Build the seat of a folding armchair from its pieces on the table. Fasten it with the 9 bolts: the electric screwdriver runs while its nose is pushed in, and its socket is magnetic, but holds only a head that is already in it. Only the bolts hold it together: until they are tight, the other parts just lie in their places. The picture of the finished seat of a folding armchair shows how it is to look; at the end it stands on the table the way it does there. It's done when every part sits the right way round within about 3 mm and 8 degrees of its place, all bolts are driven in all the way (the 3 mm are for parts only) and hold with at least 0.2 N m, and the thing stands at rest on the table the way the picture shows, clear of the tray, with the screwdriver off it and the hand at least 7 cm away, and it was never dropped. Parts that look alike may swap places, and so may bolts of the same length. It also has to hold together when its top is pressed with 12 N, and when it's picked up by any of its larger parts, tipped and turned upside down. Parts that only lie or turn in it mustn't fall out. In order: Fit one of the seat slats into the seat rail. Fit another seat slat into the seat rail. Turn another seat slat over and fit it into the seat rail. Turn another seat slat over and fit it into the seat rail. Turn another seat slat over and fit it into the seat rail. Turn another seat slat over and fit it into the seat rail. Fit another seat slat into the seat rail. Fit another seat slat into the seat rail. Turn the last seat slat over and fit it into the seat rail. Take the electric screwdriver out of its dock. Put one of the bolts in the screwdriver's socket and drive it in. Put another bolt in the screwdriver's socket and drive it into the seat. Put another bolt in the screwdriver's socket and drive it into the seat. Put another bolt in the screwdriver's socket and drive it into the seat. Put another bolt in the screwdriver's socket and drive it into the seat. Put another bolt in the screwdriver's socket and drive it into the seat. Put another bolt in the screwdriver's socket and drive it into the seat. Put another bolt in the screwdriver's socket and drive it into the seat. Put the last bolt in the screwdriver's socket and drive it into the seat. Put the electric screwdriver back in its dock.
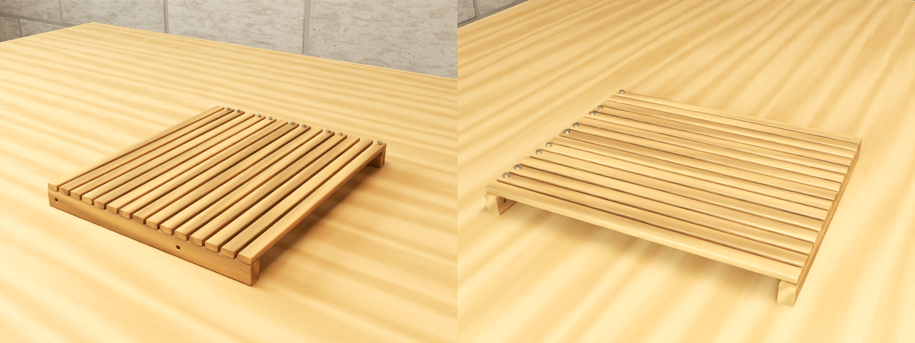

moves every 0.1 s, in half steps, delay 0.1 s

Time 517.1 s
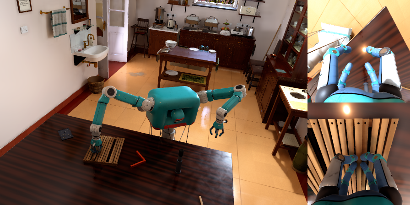C529 R412815603499600495436503577014t500487621i514500622m500515622r485500622e431706650 L653784642500600499597500476050t500532624i532500623m500468623r468500623e699705692

hold
hold
hold
hold
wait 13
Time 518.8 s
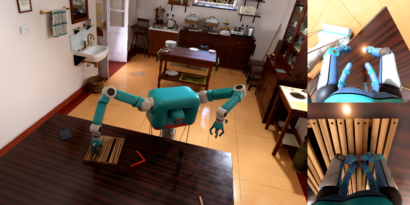C529 R412815603499600495436503577014t500487621i514500622m500515622r485500622e431706650 L653784642500600499597500476050t500532624i532500623m500468623r468500623e699705692

hold
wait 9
R499496499
R500498497
hold
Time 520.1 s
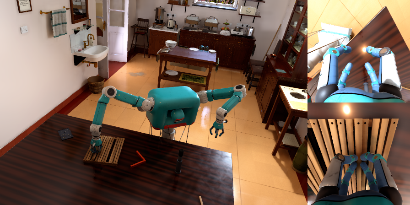C529 R412815603499600495436503577014t500487621i514500622m500515622r485500622e431706650 L653784643500600499597500476050t500532624i532500623m500468623r468500623e699705692

hold
R501498504
R500498506
hold
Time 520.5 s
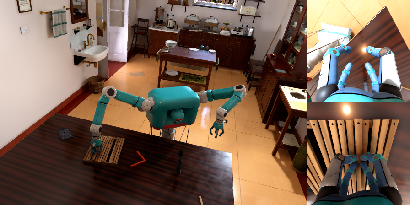C529 R413815603499600495436503577014t500487621i514500622m500515622r485500622e431707650 L653784642500600499597500476050t500532624i532500623m500468623r468500623e699705692

R496498501
hold
R497500500
R500498497
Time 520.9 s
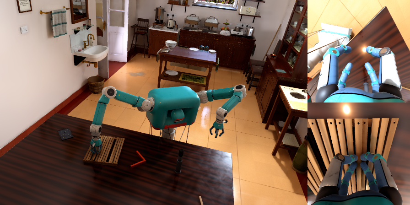C529 R412815603499600495436503577014t500487621i514500622m500515622r485500622e431707650 L653784642500600499597500476050t500532624i532500623m500468623r468500623e699705692

R502498496
R503498500
R504498502
R504498502
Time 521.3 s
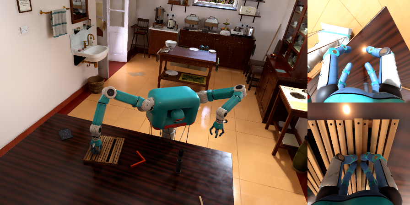C529 R412816603499600495436503577014t500487621i514500622m500515622r485500622e431707649 L653784642500600499597500476050t500532624i532500623m500468623r468500623e699705692

R503498503
hold
hold
hold
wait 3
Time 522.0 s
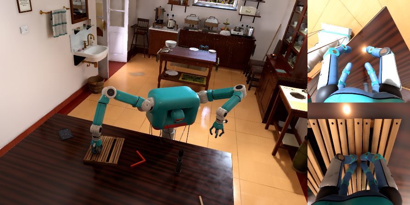C529 R413816603499600495436503576014t500487621i514500622m500515622r485500622e431707649 L653784642500600499597500476050t500532624i532500623m500468623r468500623e699705692

hold
hold
hold
hold
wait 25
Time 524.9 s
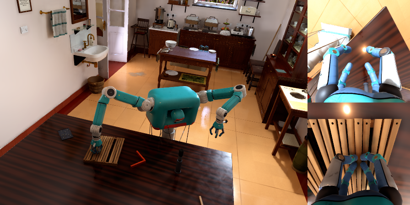C529 R413816603499600495436503576014t500487621i514500622m500515622r485500622e431707649 L653784642500600499597500476050t500532624i532500623m500468623r468500623e699705692

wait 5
Rt500513492i478500486m500478486r522500486
Rt500508496i485500492m500485492r515500492
Rt500498500i499500499m500498499r502500499
Rt500493502i506500501m500506501r495500501
Rt500492502i507500501m500507501r494500501
Rr494500502
Ri503500501m500503501r497500501
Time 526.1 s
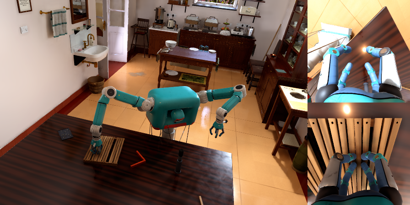C529 R413816603499600495436503577023t500482623i518500622m500518622r482500622e431707649 L653784643500600499597500476050t500532624i532500623m500468623r468500623e699705692

hold
Rt500497500i503500500m500503500r496500500
R499496499r497500500
R499490499503500500500
R501472499508500500500
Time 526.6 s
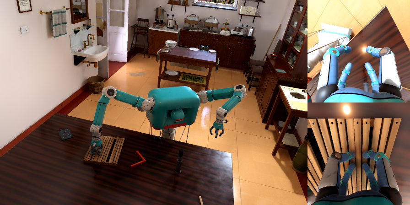C529 R413816603499600495436503577032t500477623i523500623m500523623r477500623e431707649 L653784643500600499597500476050t500532624i532500623m500468623r468500623e699705692

R501458499513500499500
R500454500516500499500
R500462500514500498500
R500478500
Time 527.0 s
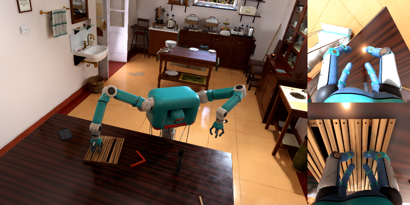C529 R413810603500600502436498577034t500476623i524500623m500524623r477500623e431705650 L653784643500600499597500476050t500532624i532500623m500468623r468500623e699705692

hold
hold
hold
hold
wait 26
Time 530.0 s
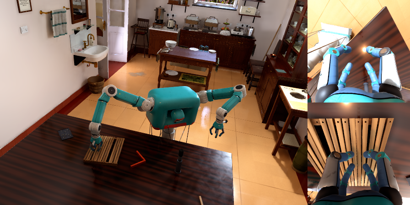C529 R413806603500600507436495577034t500476623i524500623m500524623r477500623e432705650 L653784642500600499597500476050t500532624i532500623m500468623r468500623e699705692

hold
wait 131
R500484500 L513498505500492500500
R501466501t500498500i502500500m500502500r498500500 L531502509500482500500
R521456502500488500500t500492500i508500500m500508500r492500500 L555506517500470500500
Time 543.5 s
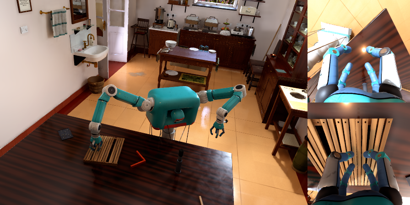C529 R413805602500600507436495577034t500476623i524500623m500524623r477500623e432704651 L654784643500600499598500480050t500532624i532500623m500468623r468500623e699705693

R550460500499472499500 L576508522500458500500
R572470498500460497500 L588510524500450500500
R586476495499452496500 L591510527500448500500
R594482494499446496500 L594508530500448500500
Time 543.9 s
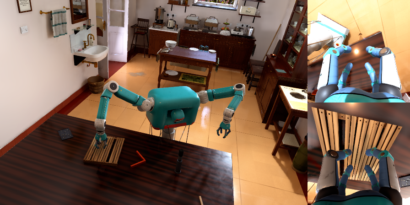C529 R425798602500600507420496560049t500469623i531500623m500531623r469500623e434699655 L671787648500600499599500513050t500532624i532500623m500468623r468500623e703708706

R595484493499446496500 L597504527500448500500
R596486494499446496500e496506501 L595506525500448500500
R595486496499446496500 L594508524500448500500
R595486493497446497500 L593508525501448499500
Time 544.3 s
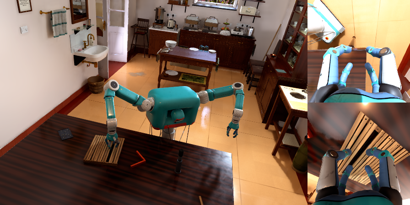C529 R446795601500600505403499523050t500468623i531500623m500532623r469500623e434699656 L692789653500600499587501550050t500532624i532500623m500468623r468500623e705712720

R595486493497446497500 L591508527501448499500
R596486494499446496500 L591508527500448500500
R596486497499446496500 L591508527500448500500
R596484494497446497500 L593508525499448499500
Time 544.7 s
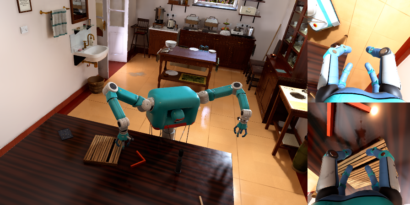C529 R467792600501600504402501482050t500468623i531500623m500532623r469500623e433702652 L712791659500600500561500580050t500532624i532500623m500468623r468500623e705714727

R596484491499446499500 L594508527499448499500
R596484494499446499500 L594508527500448500500e500500492
R595484496497446497500 L593508525501448499500
R595484496499446496500 L593504522501448499500
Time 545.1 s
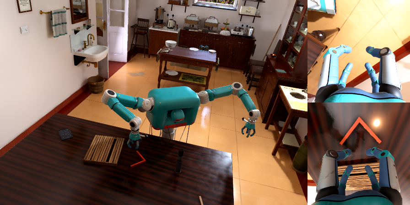C529 R488789599500600503417502444050t500468623i531500623m500532623r469500623e432712640 L733794665500600500525500597050t500532624i532500623m500468623r468500623e705715728

R595486493499446499500 L591506524500448500500
R596486491499446499500e545564402 L593506522500448500500
R598486493499446499500 L595506525500446500500
R594486494497448500500 L594506527500448497500
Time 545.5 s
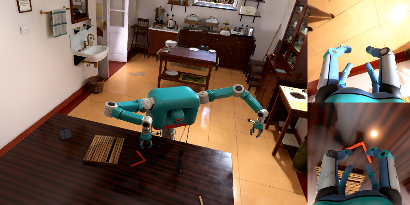C529 R509786597501600502447502415050t500468623i531500623m500532623r469500623e438726620 L753796670499600500485500599050t500532624i532500623m500468623r468500623e706717721

R589486495497450500500 L588506527500452497500
R572486498500460500500 L572504520500462500500
R551488499500472500500 L550502516500472500500
R528492498499484499500 L527498511500484497500
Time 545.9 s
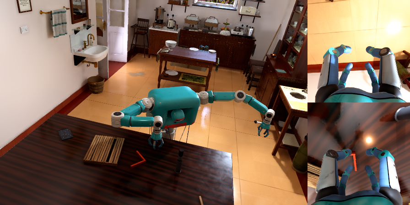C529 R527784596500600501478501402050t500468623i531500623m500532623r469500623e453735603 L770798675499600500454499589050t500532624i532500623m500468623r468500623e708725708

L510496507500494497500
hold
hold
L500496500
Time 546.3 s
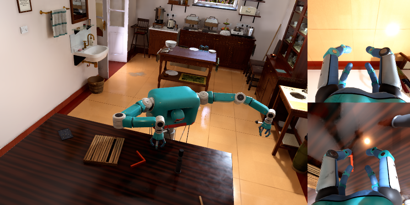C529 R529784596501600500483500402050t500468623i531500623m500532623r469500623e457736601 L772798676500600500450500587050t500532624i532500623m500468623r468500623e708728705

hold
hold
B500500499
R497496503 L499496496 B500500494
R489496505500502500500 L496496482500502500500 B499500486
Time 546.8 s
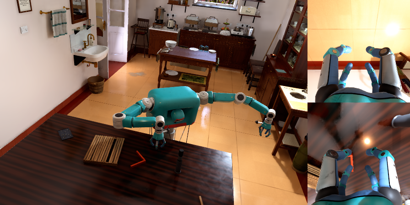C529 R529784596501600500482500402050t500468623i531500623m500532623r469500623e457736601 L773798676500600500450500587050t500532624i532500623m500468623r468500623e708728705

R480496508500504500500 L493496463500506500500 B499500477
R473496512500506500500 L489496453500508500500 B498499469
R473498509500508500500 L487498449500506500500 B498498462
R473498509500508500500 L486498450500506500500 B498497455
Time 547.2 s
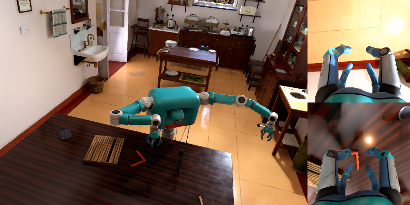C529 R520784600501600500474500403050t500468623i531500623m500532623r469500623e448735610 L770798657500600500458500591050t500532624i532500623m500468623r468500623e708730692

R473498509500506500500 L483498453500506500500 B497496449
R473496512500506500500 L480498456500506500500 B497495443
R474496513500506500500 L479496460500506500500 B497493436
R473498512500506500500 L474496458500508500500 B497491430
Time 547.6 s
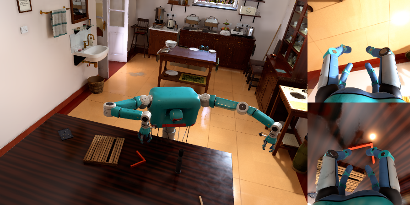C529 R504784609501600500458500409050t500468623i531500623m500532623r469500623e433732635 L760798625500600500473500596050t500532624i532500623m500468623r468500623e703733666

R476498512500506500500 L473496462500506500500 B496490425
R478498515500504500500 L471498469500504500500 B495487423
R481498512500504500500 L476498481 B493484422
R483496508 L478496488500502500500 B492482419
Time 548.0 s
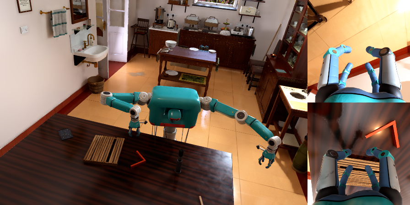C529 R481784630501600500435500424050t500468623i531500623m500532623r469500623e421729672 L730798573500600500501500600050t500532624i532500623m500468623r468500623e690734632

R483496511500502500500e498480524 L480496494500504500500 B493479415
R481498512500502500500 L473498489 B493476413
R484498509 L475498494 B492474416
R491496508 L490498504 B492471417
